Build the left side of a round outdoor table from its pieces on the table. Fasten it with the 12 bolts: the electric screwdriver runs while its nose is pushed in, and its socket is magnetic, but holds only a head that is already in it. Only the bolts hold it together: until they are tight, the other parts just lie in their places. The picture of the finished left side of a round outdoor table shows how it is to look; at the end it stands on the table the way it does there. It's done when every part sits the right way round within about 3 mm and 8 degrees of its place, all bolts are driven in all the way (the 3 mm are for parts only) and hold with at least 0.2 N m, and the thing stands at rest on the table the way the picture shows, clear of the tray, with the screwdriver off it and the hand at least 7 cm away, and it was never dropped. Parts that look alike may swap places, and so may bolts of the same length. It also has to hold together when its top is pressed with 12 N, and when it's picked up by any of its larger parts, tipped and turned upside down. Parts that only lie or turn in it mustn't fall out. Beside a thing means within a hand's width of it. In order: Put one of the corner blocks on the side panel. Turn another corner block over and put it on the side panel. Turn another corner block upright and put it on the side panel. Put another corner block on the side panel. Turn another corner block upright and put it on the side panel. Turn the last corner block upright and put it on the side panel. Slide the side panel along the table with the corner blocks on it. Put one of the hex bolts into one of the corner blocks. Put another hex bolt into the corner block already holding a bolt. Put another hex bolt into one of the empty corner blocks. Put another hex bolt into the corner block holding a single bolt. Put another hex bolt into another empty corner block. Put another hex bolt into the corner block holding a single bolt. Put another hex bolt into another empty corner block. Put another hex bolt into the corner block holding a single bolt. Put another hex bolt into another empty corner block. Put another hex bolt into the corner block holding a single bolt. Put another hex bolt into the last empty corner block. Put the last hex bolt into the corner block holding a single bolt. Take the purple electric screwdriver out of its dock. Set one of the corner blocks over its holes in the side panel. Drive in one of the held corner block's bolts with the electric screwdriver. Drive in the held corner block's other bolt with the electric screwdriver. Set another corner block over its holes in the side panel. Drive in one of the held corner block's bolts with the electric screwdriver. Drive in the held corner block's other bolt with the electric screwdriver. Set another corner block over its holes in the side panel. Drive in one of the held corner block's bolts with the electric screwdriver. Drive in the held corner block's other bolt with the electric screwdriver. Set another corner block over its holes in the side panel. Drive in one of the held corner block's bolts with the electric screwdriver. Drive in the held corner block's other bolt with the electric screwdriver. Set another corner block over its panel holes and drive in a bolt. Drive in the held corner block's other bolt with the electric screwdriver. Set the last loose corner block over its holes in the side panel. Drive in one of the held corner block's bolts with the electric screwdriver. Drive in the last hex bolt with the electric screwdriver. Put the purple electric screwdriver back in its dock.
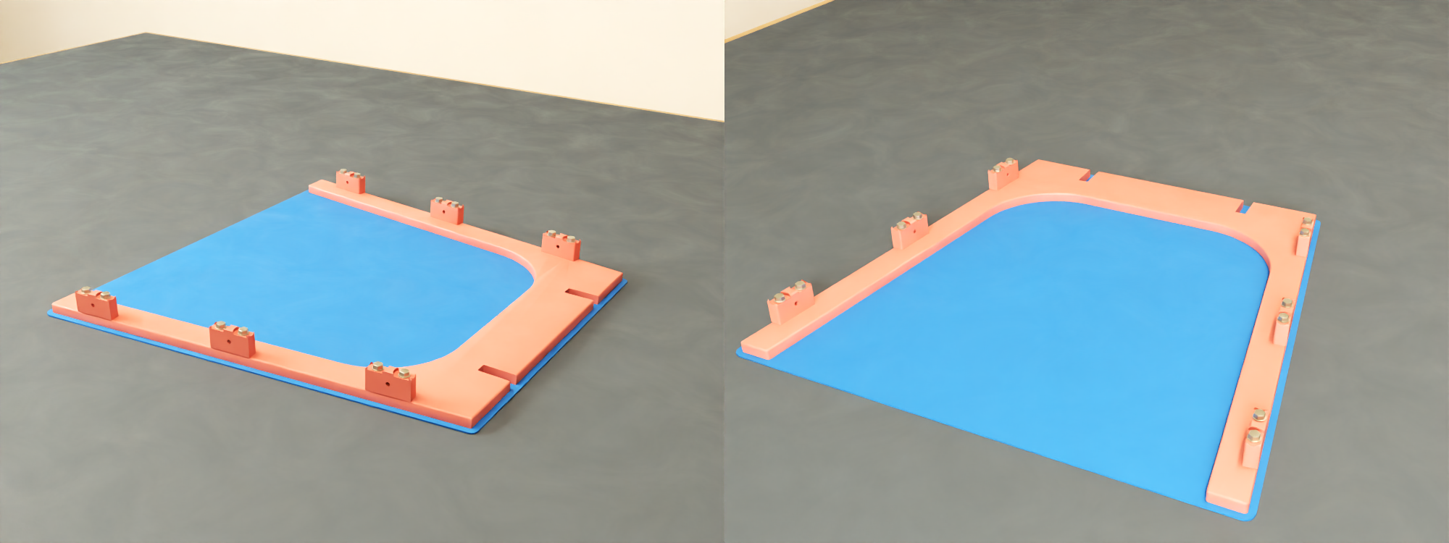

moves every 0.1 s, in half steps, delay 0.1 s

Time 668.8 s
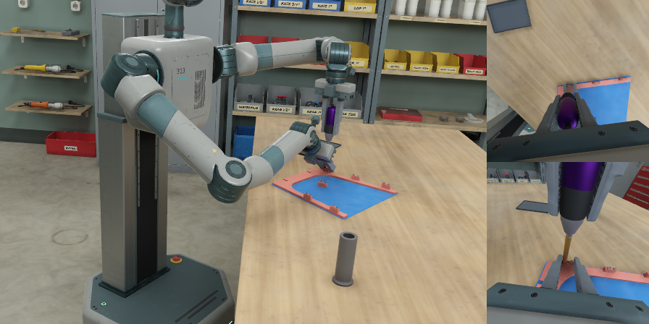C518 R582649690547561563580500440028e495625585 L579617690500600501580501440034e580557773

hold
L498506499
hold
hold
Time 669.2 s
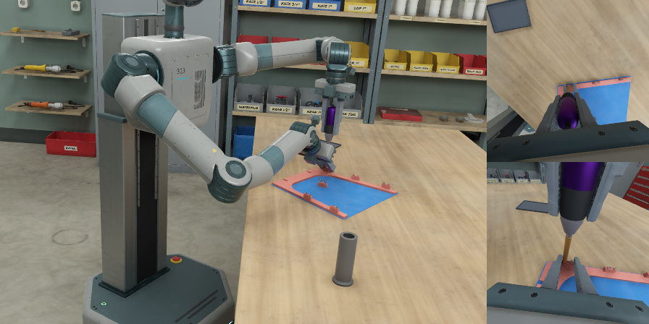C518 R582649690547561563580500440028e495625585 L579618690500600501580501440034e580557773

hold
hold
hold
hold
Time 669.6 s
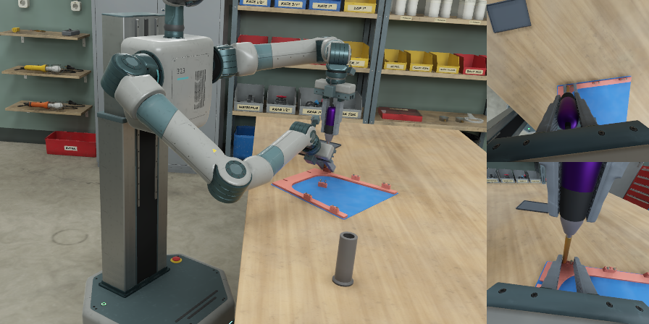C518 R582649690547561563580500440028e495625585 L579618690500600501580501440034e580557773

hold
L498506499
hold
hold
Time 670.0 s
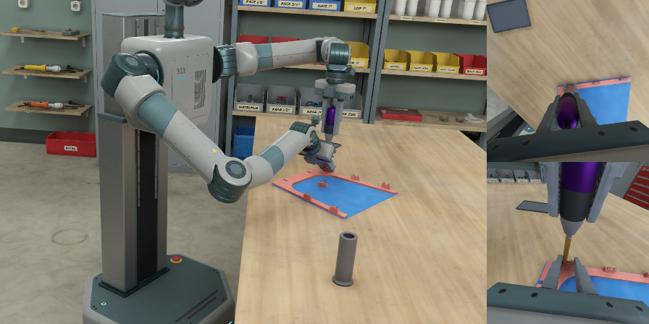C518 R582649690547561563580500440028e495625585 L579618690500600501580501440034e580557773

hold
hold
hold
hold
